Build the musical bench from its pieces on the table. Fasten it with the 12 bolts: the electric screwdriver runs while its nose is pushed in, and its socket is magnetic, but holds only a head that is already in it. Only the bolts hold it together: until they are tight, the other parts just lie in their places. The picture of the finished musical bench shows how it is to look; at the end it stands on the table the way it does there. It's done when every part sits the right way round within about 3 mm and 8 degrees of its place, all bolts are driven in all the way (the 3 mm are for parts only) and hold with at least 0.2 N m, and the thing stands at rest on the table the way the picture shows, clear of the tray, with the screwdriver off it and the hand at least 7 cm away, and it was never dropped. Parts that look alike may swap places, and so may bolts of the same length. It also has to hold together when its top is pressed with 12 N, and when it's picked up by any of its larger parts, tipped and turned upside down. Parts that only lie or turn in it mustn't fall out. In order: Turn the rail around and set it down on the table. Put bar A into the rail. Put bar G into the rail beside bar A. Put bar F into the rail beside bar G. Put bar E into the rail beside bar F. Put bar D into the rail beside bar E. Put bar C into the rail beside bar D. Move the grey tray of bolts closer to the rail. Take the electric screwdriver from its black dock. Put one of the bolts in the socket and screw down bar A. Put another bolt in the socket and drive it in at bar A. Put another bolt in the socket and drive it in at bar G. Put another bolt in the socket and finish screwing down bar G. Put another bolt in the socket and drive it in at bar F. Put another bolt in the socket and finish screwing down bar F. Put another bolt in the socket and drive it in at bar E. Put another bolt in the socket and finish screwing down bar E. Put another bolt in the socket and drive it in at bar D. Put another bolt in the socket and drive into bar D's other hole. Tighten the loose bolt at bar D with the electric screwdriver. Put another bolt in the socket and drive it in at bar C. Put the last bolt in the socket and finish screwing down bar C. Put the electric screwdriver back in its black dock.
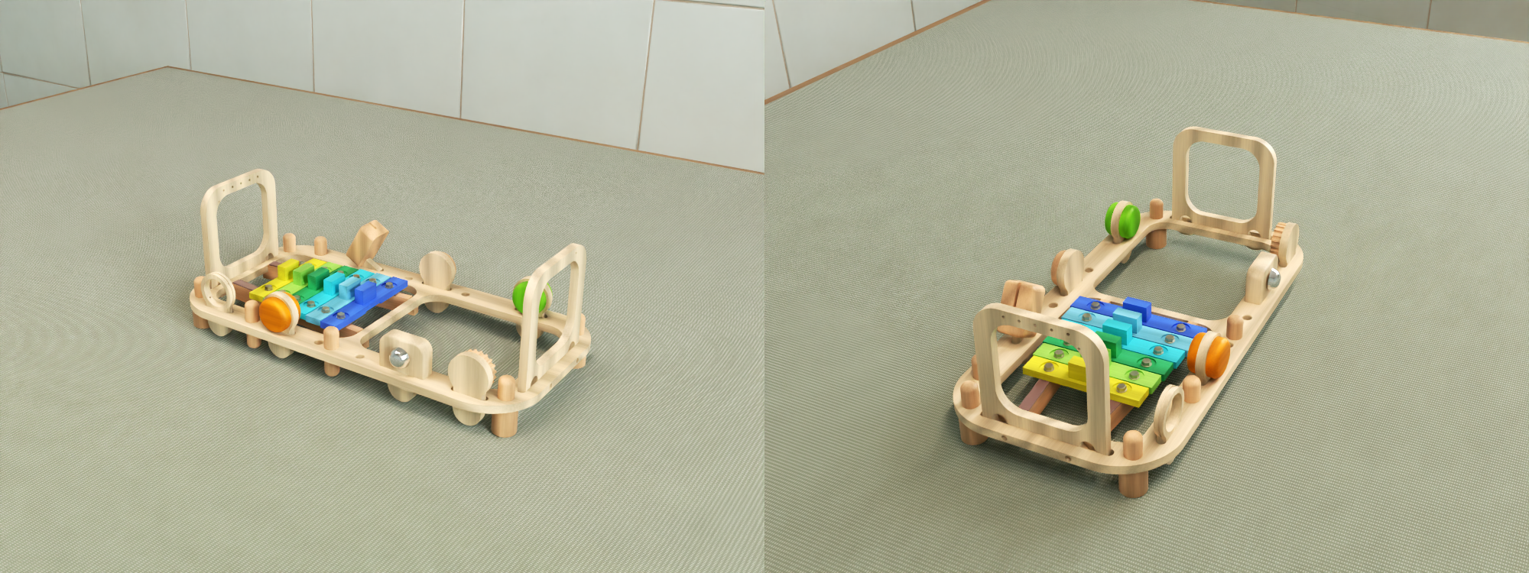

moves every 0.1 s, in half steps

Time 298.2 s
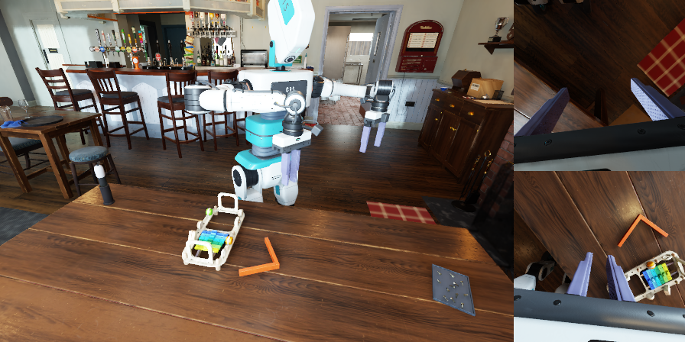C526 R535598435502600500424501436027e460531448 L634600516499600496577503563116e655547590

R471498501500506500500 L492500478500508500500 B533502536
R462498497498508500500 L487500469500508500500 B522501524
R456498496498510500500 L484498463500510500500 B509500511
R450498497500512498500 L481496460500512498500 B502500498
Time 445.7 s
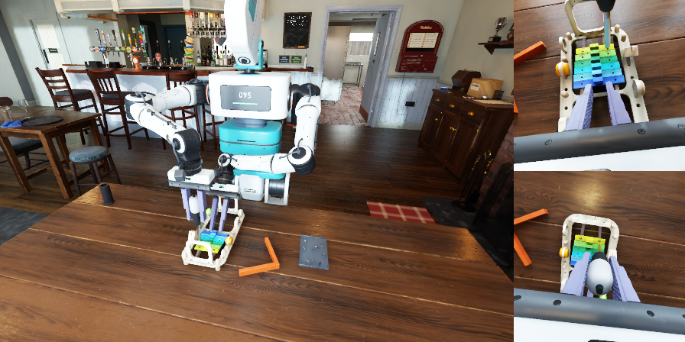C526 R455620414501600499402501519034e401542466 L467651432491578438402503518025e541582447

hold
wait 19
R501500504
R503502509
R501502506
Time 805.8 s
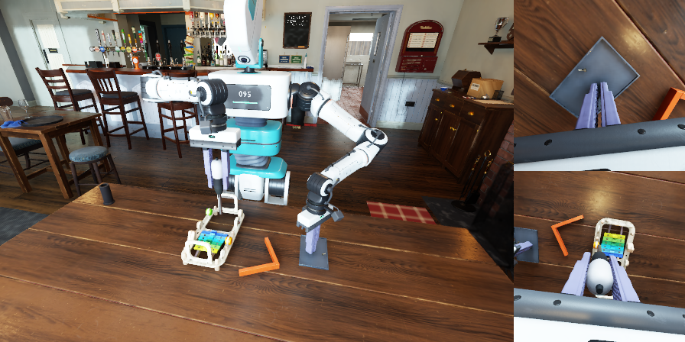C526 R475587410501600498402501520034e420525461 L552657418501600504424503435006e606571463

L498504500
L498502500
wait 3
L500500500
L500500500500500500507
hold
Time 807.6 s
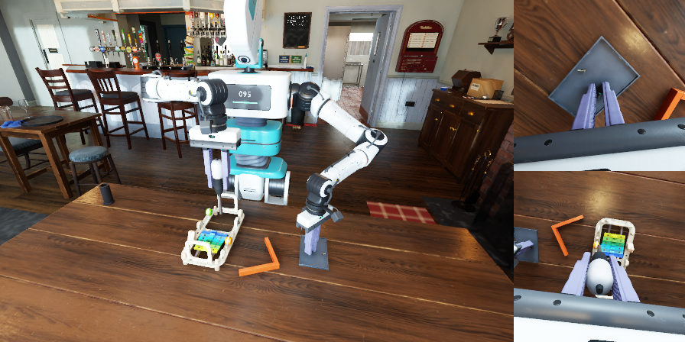C526 R475587410501600498402501520034e420525461 L552658418501600504424503435013e606571463

L499484506500516500500
L496492510500534500496
L493496515500546500500
L493498517500552500500
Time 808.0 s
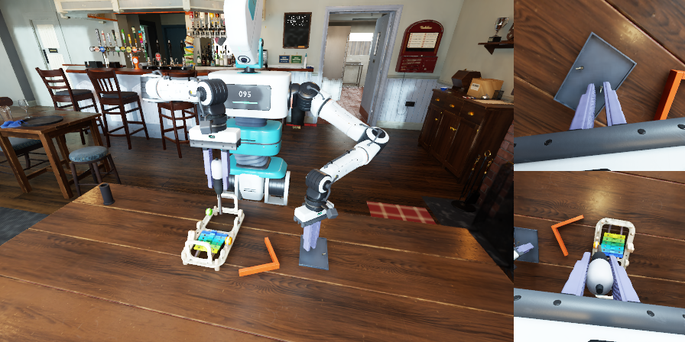C526 R475587410501600498402501520034e420525461 L551655420502600504411503455016e607570463

L493498517500548500500
L494500513500538500500
L497500508500522500500
hold
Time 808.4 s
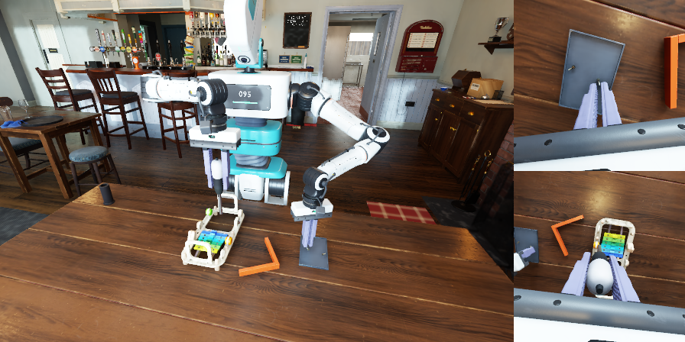C526 R475587410501600498402501520034e420525461 L551655422503600503402503482008e608569464

hold
hold
hold
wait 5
L498504500500494500500
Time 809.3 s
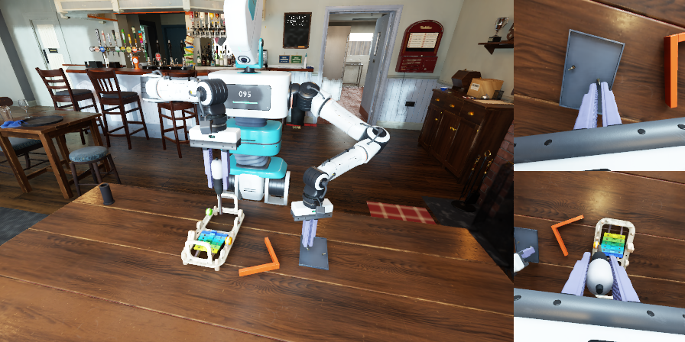C526 R475587410501600498402501520034e420525461 L551655422503600503402503481008e608569464

L496510501500488500500
L498512502
L500512500
L500508500
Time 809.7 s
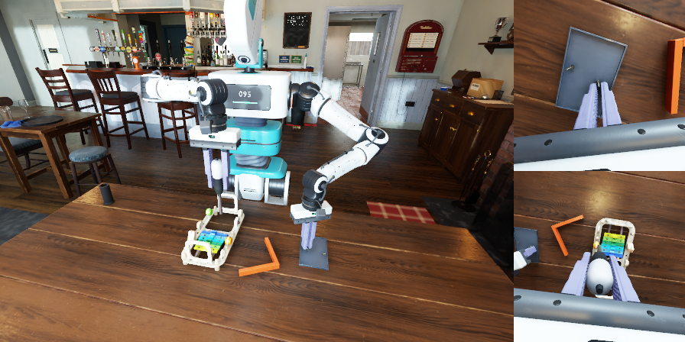C526 R475587410501600498402501520034e420525461 L550658422503600503403503477008e607570464

L500504502
L500504500
L500504500
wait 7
L500500500500500500492
hold
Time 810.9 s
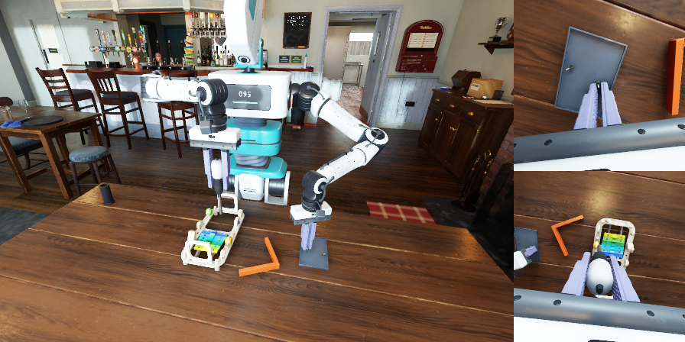C526 R475587410501600498402501520034e420525461 L550658422503600503403503477008e607571464

hold
hold
hold
hold
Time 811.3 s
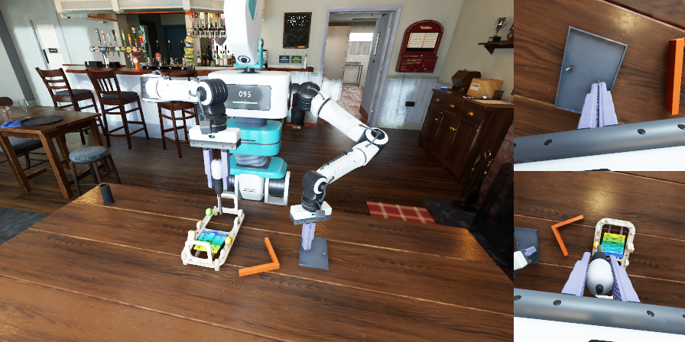C526 R475587410501600498402501520034e420525461 L550658422503600503403503477002e607571464

hold
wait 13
L498496502
L489478502
L477456502
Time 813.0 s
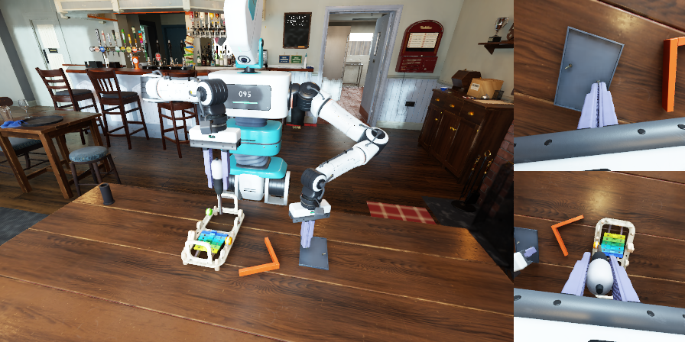C526 R475587410501600498402501520034e420525461 L548655423503600503403503477002e607570463

L457438503
L437432503
L420448506
L410468507
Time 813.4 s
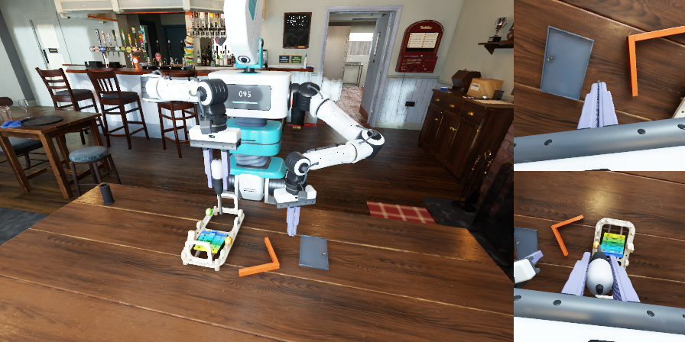C526 R475587410501600498402501520034e420525461 L533642424503600503403503477002e600570457

L403476507
L400478505498500502500
L400478503485506505500
R500498500500500498500 L409478498468512509500e457504480
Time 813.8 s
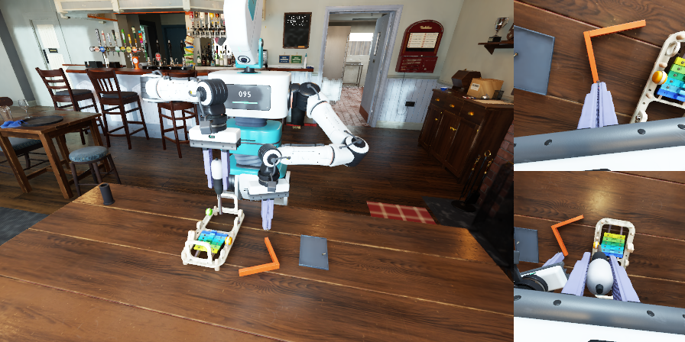C526 R475587410501600498402501519034e420525461 L511638424501600495402500480002e584574448

L427482487445522513500
L440482481426530516500
L452482484420530515500e511516516
L458480485423526509500
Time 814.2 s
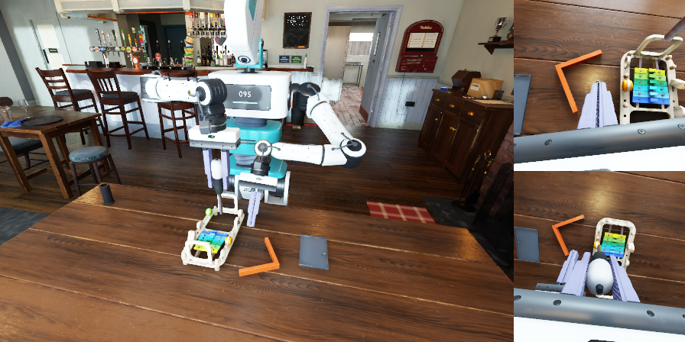C526 R475587410501600499402502520034e419525461 L498634419485582445401486505002e583576449

L460478485426524505500
L459476489425520501500
R500500502 L457472492423516499500
R501506508 L448468495425512499500
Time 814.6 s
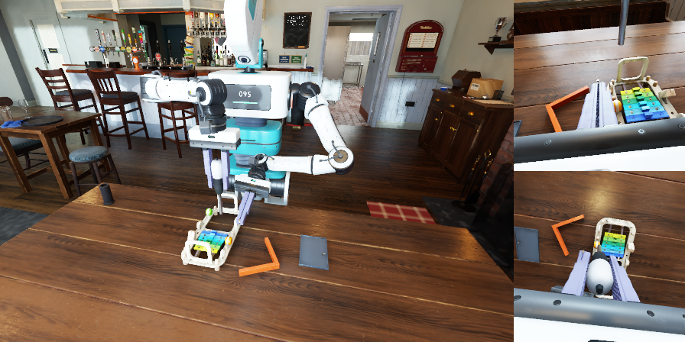C526 R475587410501600498402502520034e419525461 L489628416474541412404494526002e577584453

R500514514 L441468500437510499500
R501516516 L443476502468504498500
R503514517 L457486501
R503514517 L480494501500500500500
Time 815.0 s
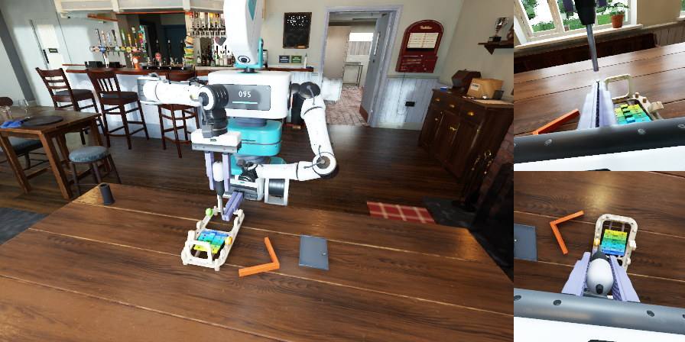C526 R476591414501600498402502520034e417527461 L478623416472521406404501529002e565591454

R502512513
R501504506
hold
hold
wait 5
